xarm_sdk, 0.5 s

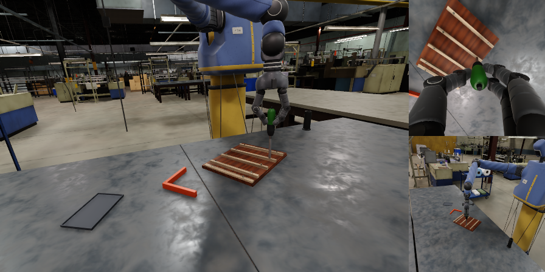R 796 -240 187, -1 3 -100, 43 90 3, 16, tips 0 -20 176, 15 21 178, -15 15 177. Base. Camera 1408 -690 374, -91 27 -31, 30 95 -6
arm.set_servo_cartesian([796.2, -240.3, 187.0, 178.4, -1.1, 154.7])
arm.set_gripper_position(87)
arm.move_thumb(0.0, -20.3, 175.9)
arm.move_index(15.2, 21.0, 177.8)
arm.move_middle(-15.2, 14.8, 177.1)
base.move(0.0, 0.0, 0.0)

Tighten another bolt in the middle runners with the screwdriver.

arm.set_servo_cartesian([795.8, -240.7, 191.8, 178.8, -1.0, 153.0])
arm.set_gripper_position(4)
arm.move_thumb(0.0, 2.7, 165.9)
arm.move_index(15.2, -3.1, 167.8)
arm.move_middle(-15.2, 0.0, 171.1)
base.move(0.0, 0.2, 0.0)
